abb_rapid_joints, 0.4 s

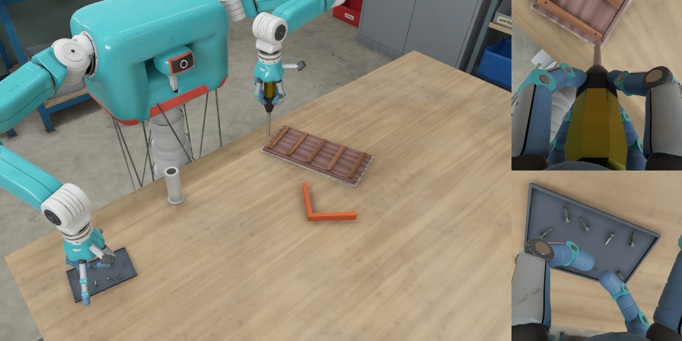R joints 56 81 -62 90 -89 77 -34, 464 -480 51, 0 2 -100, -57 -82 -1, 12, tips 0 -13 111, 96 0 109, 0 13 111, -96 0 109. L joints 98 56 -77 120 -76 85 89, 373 146 198, 0 0 -100, 100 8 0, 26, tips 0 21 120, 21 0 121, 0 -18 120, -19 0 120. Torso joints 370. Base. Camera 1157 -585 903, -55 48 -68, 66 75 0
T_ROB_R: MoveAbsJ [55.9,80.5,-62.3,89.6,-88.9,76.8,-34.3], vmax, fine, tool0;
T_ROB_R: g_MoveTo 12.0;
T_ROB_R: Set_thumb [0.0,-12.5,111.3];
T_ROB_R: Set_index [95.8,0.0,108.8];
T_ROB_R: Set_middle [0.0,12.8,111.0];
T_ROB_R: Set_ring [-96.2,0.0,108.6];
T_ROB_L: MoveAbsJ [98.5,56.2,-76.6,120.1,-75.8,85.4,89.0], vmax, fine, tool0;
T_ROB_L: g_MoveTo 26.0;
T_ROB_L: Set_thumb [0.0,21.2,120.3];
T_ROB_L: Set_index [21.1,0.0,121.3];
T_ROB_L: Set_middle [0.0,-18.2,120.4];
T_ROB_L: Set_ring [-18.5,0.0,120.4];
Set_torso [370.1];
Set_base [0.0,0.0,0.0];

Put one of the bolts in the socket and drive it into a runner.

T_ROB_R: MoveAbsJ [54.3,79.3,-63.0,87.8,-90.2,74.7,-33.7], vmax, fine, tool0;
T_ROB_R: g_MoveTo 12.1;
T_ROB_R: Set_thumb [0.0,-12.6,111.3];
T_ROB_R: Set_index [96.0,0.0,108.6];
T_ROB_R: Set_middle [0.0,12.1,110.8];
T_ROB_R: Set_ring [-95.6,0.0,108.9];
T_ROB_L: MoveAbsJ [98.0,55.9,-76.9,120.2,-76.4,85.0,89.2], vmax, fine, tool0;
T_ROB_L: g_MoveTo 11.6;
T_ROB_L: Set_thumb [1.0,-1.8,106.4];
T_ROB_L: Set_index [-18.7,2.0,89.3];
T_ROB_L: Set_middle [6.0,14.8,95.4];
T_ROB_L: Set_ring [14.6,2.0,94.4];
